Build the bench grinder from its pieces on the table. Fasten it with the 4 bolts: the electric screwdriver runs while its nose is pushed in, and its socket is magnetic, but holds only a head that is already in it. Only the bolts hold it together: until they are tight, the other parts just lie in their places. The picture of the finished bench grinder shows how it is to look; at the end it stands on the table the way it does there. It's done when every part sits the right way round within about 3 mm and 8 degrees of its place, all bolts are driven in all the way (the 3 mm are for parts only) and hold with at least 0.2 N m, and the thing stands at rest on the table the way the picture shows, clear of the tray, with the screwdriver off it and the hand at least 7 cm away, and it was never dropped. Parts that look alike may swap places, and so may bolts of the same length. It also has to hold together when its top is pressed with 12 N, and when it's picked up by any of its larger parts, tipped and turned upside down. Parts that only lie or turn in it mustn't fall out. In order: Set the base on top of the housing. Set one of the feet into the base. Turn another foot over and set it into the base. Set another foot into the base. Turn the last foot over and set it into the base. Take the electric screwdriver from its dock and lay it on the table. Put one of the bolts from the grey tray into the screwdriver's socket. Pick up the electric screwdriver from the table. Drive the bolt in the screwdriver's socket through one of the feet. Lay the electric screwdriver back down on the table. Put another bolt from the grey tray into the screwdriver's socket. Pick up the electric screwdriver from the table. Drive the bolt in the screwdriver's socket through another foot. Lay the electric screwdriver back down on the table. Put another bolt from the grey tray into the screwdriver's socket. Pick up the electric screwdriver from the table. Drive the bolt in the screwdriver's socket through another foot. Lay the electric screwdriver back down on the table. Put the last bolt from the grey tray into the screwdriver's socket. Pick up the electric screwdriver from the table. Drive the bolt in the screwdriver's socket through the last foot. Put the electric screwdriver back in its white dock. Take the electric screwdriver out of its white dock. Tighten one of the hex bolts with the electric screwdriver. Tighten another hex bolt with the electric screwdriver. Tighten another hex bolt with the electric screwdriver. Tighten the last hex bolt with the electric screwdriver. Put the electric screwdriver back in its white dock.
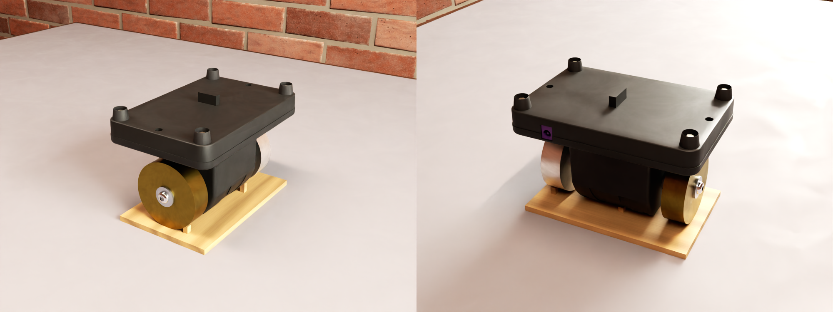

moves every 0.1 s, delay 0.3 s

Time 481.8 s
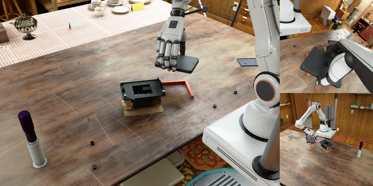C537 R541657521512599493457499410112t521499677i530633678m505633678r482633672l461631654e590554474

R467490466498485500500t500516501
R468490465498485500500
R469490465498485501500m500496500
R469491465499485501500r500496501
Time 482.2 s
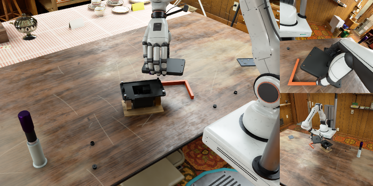C537 R523652504514599493483496402112t521499677i530633678m505633678r482633672l461631654e579555469

R471492466499486501500
R477496471499488501500
R481500475499490501500r501497500
R488507483499494500500
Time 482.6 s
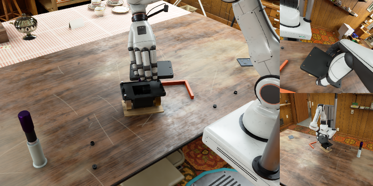C537 R509649489515599496506495400112t522499677i530633678m505633678r482633673l461631654e570557464

R493513489500496501500
R499515495500498501500r500497500
R501515499
R501511500t501517501
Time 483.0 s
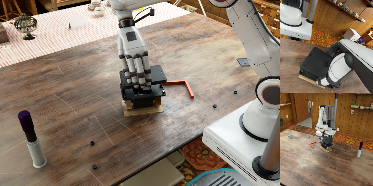C537 R503651482515599497517495402112t522499677i530633678m505633678r482633673l461631654e566559462

R501507500
hold
Rt500516501r500496500
Rt499516501
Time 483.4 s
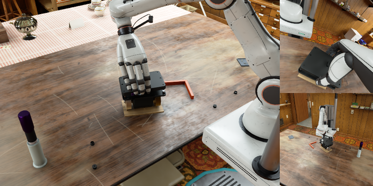C537 R502657481515599497518495402112t522499677i530633678m505633678r482633673l461631654e564561462

hold
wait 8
Rt498516501
hold
hold
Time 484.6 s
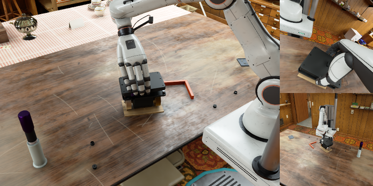C537 R502657481515599497518495402112t522499677i530633678m505633678r482633673l461631654e564561462

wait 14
Rt500516501
hold
hold
hold
R502499500
R502501501
R503503502t499516501
R502503501
R502502500
R503502500
R504501500
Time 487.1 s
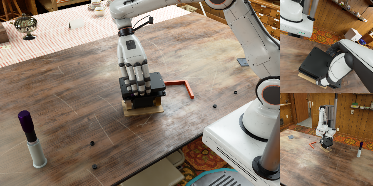C537 R503659482515599497518495402112t522499677i530633678m505633678r482633672l461631654e563561462

R504501500500500501500
R503500501500500503500
R503501501499500504500i500491501
R502501500499500503500t501516501
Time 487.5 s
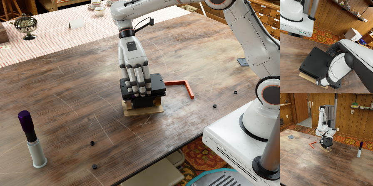C537 R503660482515599497518495402112t521499677i529632678m505633678r482633672l461631654e564561462

R502501499499500502500r500496501
R501501499500500502500
R500501499
R500501499r500497500
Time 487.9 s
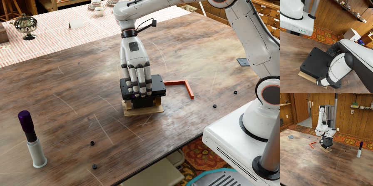C537 R504661482510599496518495402112t521499677i529632678m505633678r482633672l461631654e565560462

R500501500
R501501500
hold
R502500500
